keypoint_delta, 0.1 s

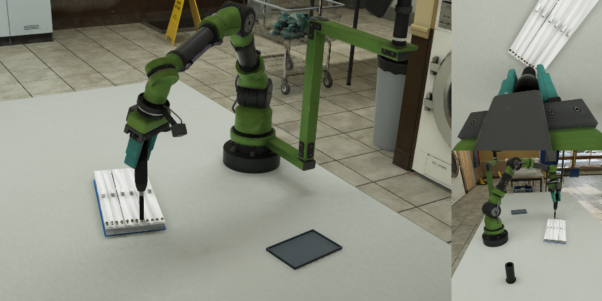R -180 589 1312, -27 95 15, 50 0 87, 37. Camera 1538, 1 40 92, 100 -3 0

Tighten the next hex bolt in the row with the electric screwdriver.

R501500502519500532483500468
